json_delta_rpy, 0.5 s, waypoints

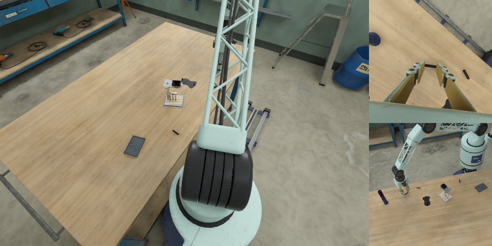R 371 -864 49, 0 0 -100, -48 88 0, 42. Base. Camera 19 148 825, 31 -49 -82, -84 -54 0

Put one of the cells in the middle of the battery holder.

{"arm": {"position": {"x": 35.1, "y": 140.1, "z": 111.2}, "rotation": {"roll": 0.3, "pitch": -0.1, "yaw": 34.0}, "grip": 0.19}}
